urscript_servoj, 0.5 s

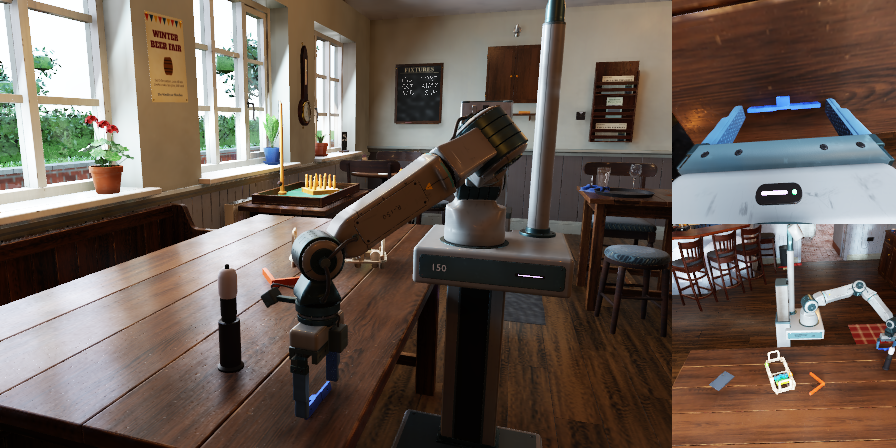R joints -12 72 -52 80 -118 -59 38, 636 -185 24, 0 0 -100, -100 3 0, 110. Torso joints 530. Base. Camera 1333 97 444, -92 -33 -19, -34 94 0
servoj([-0.2030, 1.2606, -0.9133, 1.3942, -2.0598, -1.0244, 0.6580])
rq_move(0)
set_torso([0.530])
set_base([0.000, 0.000, 0.0000])

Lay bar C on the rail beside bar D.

servoj([-0.1989, 1.2755, -0.9046, 1.3881, -2.0512, -1.0134, 0.6568])
set_base([0.000, 0.000, -0.0001])
